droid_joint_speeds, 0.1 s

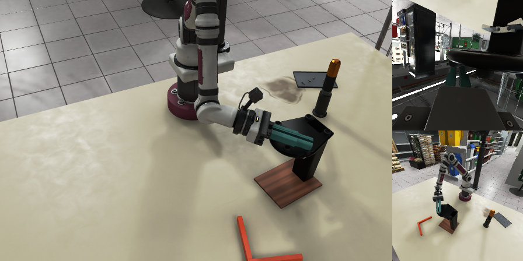R joints 19 36 120 81 86 -2, 477 71 226, 64 75 -17, -76 65 0, 6. Camera 937 -445 871, -65 32 -69, 42 91 2

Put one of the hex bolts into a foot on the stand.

[0.00, 0.02, 0.01, 0.01, 0.01, -0.03, 0.93]
